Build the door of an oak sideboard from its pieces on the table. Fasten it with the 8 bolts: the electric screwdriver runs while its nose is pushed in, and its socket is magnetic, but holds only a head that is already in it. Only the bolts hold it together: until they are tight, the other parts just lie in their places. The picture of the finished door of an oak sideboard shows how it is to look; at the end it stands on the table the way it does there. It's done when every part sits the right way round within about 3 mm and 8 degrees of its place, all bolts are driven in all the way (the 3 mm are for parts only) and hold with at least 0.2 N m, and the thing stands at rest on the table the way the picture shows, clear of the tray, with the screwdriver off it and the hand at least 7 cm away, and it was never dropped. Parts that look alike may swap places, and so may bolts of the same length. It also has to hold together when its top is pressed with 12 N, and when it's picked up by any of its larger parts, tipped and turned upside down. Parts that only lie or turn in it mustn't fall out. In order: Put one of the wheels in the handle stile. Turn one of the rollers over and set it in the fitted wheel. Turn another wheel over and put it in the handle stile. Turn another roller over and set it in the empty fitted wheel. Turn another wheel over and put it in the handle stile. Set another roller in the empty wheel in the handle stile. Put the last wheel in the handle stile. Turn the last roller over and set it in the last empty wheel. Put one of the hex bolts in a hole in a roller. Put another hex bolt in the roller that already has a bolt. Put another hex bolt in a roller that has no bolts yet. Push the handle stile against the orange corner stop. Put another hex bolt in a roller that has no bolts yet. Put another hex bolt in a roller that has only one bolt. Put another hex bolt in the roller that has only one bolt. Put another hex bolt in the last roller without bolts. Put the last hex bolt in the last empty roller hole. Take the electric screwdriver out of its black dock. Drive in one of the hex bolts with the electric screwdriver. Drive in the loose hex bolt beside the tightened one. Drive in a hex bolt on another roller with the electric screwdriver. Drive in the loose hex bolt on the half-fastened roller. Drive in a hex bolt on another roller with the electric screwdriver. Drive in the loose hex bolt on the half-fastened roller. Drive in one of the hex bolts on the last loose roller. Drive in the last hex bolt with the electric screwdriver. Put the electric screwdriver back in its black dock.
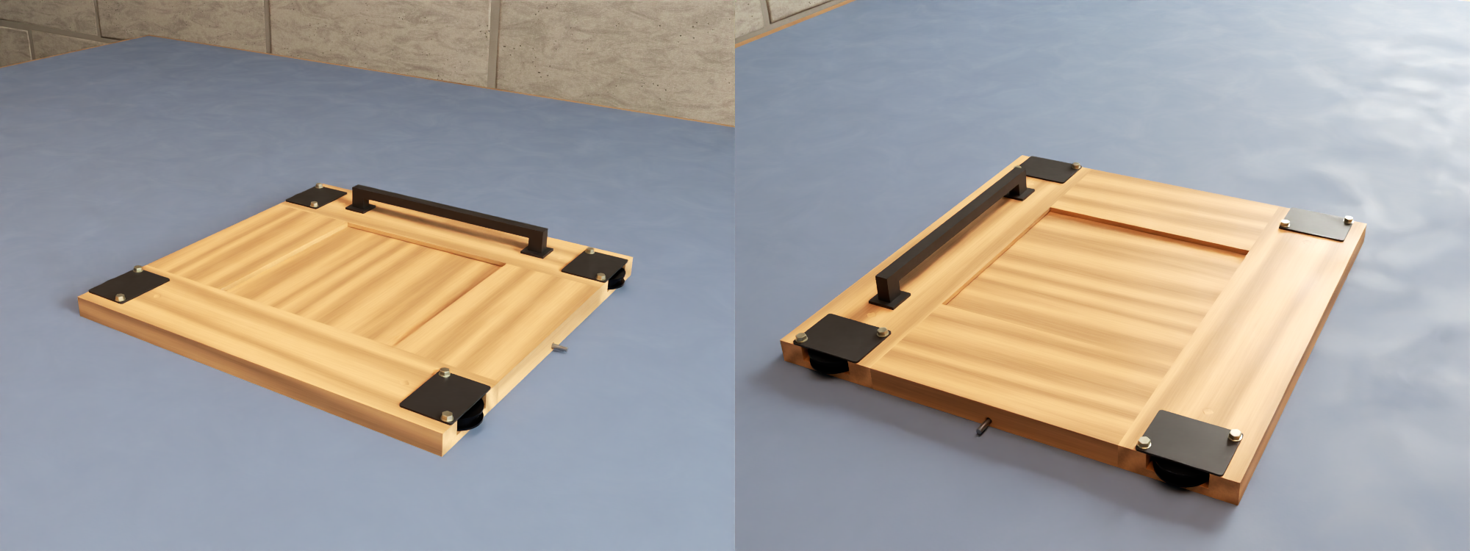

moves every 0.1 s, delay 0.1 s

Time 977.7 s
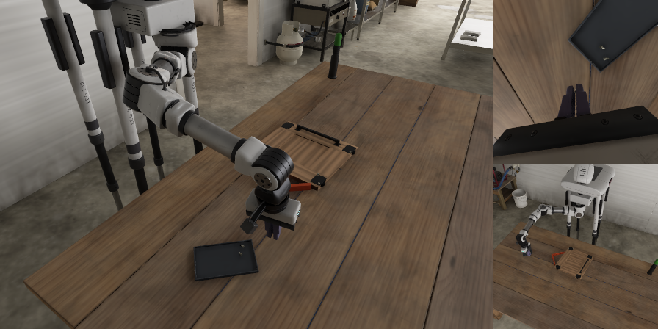C537 R520654388507598516409500542005e445581433

B500549500
B500549500
B501549500
B501549500
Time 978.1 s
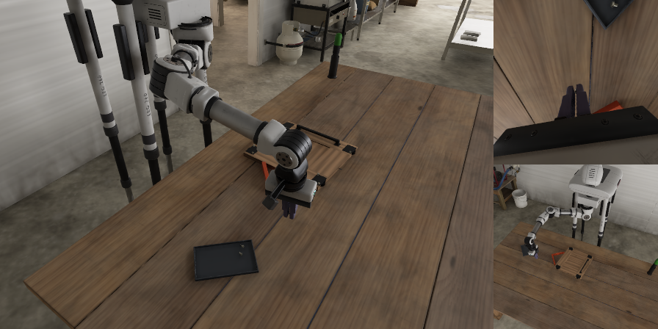C537 R532654404507598516409500542005e457581450

B500549500
B500548499
B500548499
B500547500
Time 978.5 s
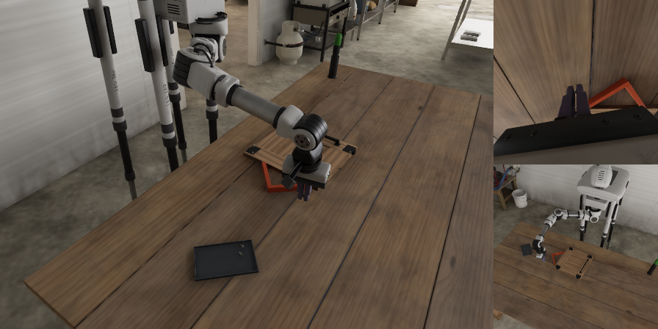C537 R543654421507598516409500542005e468581466

B500546500
B500545500
B500545500
B500544500
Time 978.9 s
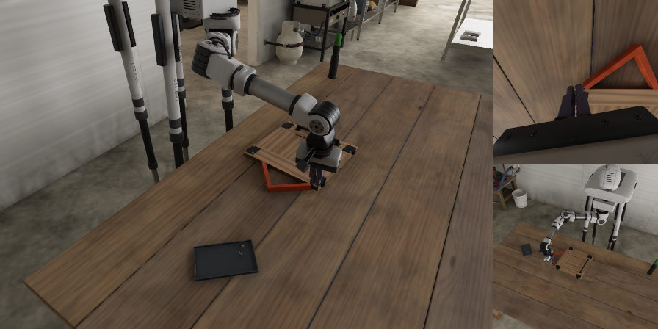C537 R553654436507598516409500542005e478581482

B500543500
B500542499
B500541500
B500539500
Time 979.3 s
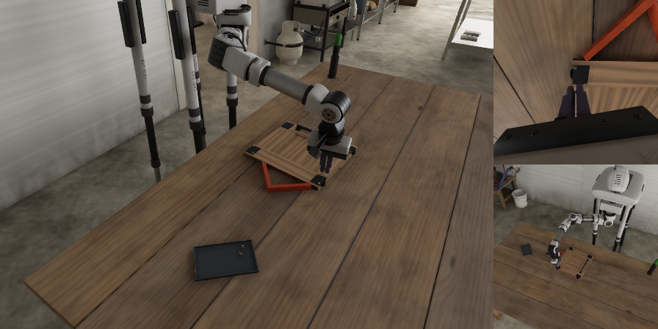C537 R562654449507598516409500542005e486581492

B500538500
B500537499
B500536500
B500534500
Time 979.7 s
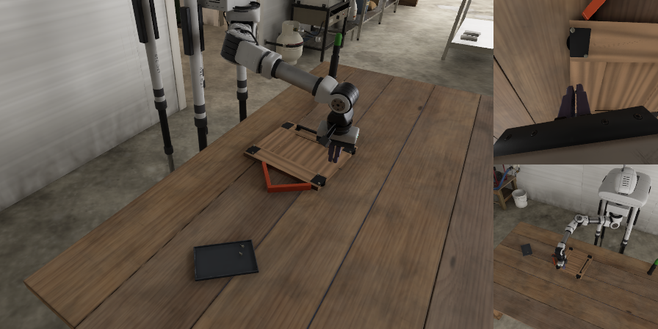C537 R571654463507598516409500542005e497581509

B500533500
B500531500
B500530500
B500528500
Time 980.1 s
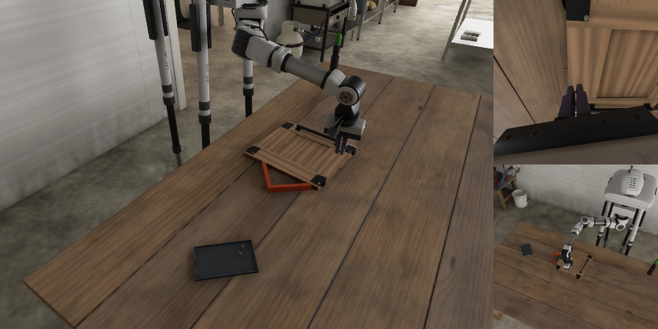C537 R579654474507598516409500542005e504581519

B500527500
B500525500
B500523500
B500521500
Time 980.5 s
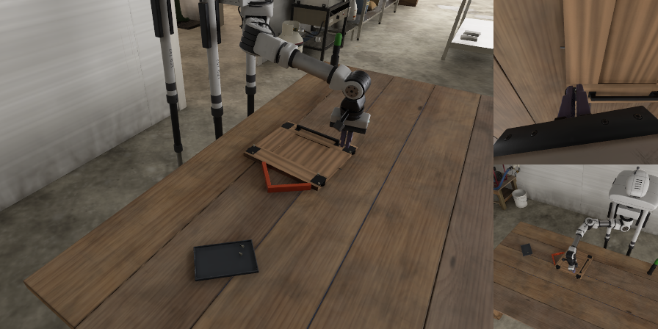C537 R585654482507598516409500542005e510581528

B500520500
B500518499
B500516499
B500514500
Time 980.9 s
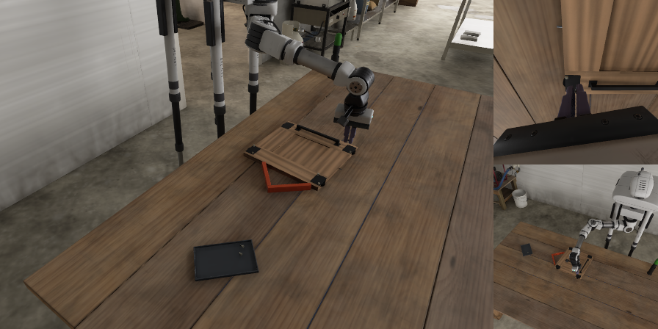C537 R589654488507598516409500542005e514581534

B500513500
B500511500
B500509500
B500506500
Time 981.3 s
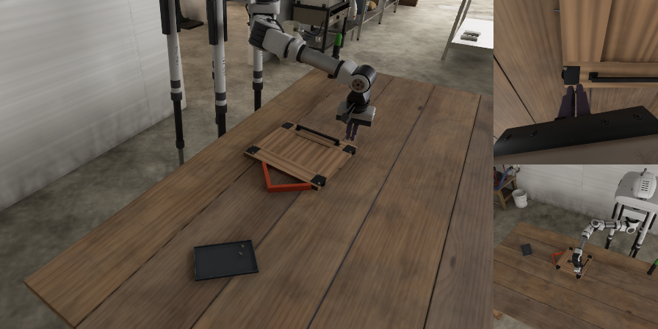C537 R591654492507598516409500542005e516581537

B500504500
B500502500
hold
hold
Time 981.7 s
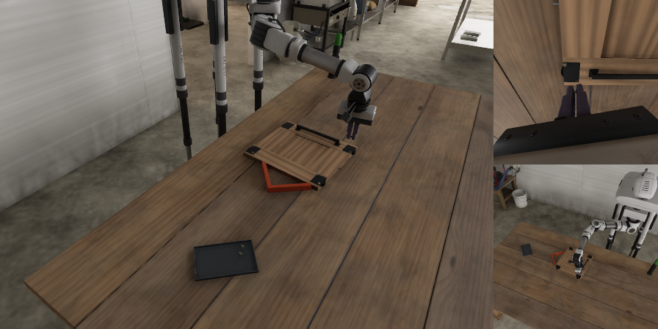C537 R592654493507598516409500542005e517581539

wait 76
R499506500501500500500
R498513500
R498515500502500499500
R499512500
